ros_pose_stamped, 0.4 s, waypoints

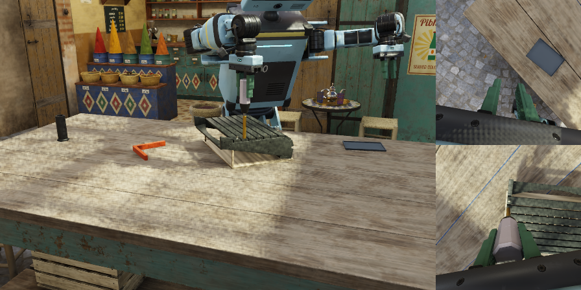R 654 -300 255, 0 -1 -100, -92 -40 0, 33. L 485 371 255, 26 0 -96, 0 -100 0, 26. Base. Camera 1850 -704 498, -92 24 -32, 25 97 -1
right_pose: {position: {x: 0.6541, y: -0.3001, z: 0.2547}, orientation: {x: 0.836, y: -0.549, z: 0.003, w: 0.001}}
right_gripper: {position: 0.0334}
left_pose: {position: {x: 0.4852, y: 0.3711, z: 0.2547}, orientation: {x: -0.991, y: -0.002, z: -0.133, w: 0.001}}
left_gripper: {position: 0.0260}
base: {forward: 0.0000, left: 0.0000, turn_left: 0.000}

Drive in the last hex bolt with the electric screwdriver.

right_pose: {position: {x: 0.6554, y: -0.3078, z: 0.2705}, orientation: {x: 0.839, y: -0.544, z: 0.002, w: -0.001}}
right_gripper: {position: 0.0000}
left_pose: {position: {x: 0.4850, y: 0.3700, z: 0.2539}, orientation: {x: -0.991, y: 0.001, z: -0.133, w: 0.001}}
base: {forward: 0.0000, left: -0.0001, turn_left: 0.000}
